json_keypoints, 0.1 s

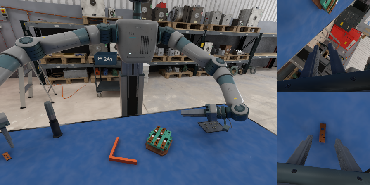R 529 -742 42, 0 0 -100, 61 -80 0, 60. L 551 175 124, -60 -72 -35, 32 -61 72, 23. Base. Camera 1069 -254 551, -86 24 -44, 25 97 4
{"right": {"points": [529.6, -741.8, 161.6, 504.9, -709.9, 41.7, 553.4, -773.5, 41.4]}, "left": {"points": [622.9, 261.3, 165.9, 557.9, 161.5, 140.0, 544.0, 188.0, 108.7]}, "base": [0.0, 0.0, 0.000]}

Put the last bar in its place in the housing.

{"right": {"points": [528.0, -742.3, 152.9, 503.7, -710.2, 33.0, 551.7, -774.1, 32.8]}, "left": {"points": [622.9, 261.5, 165.5, 557.8, 161.6, 139.8, 544.0, 188.1, 108.6]}, "base": [0.0, 0.1, 0.000]}
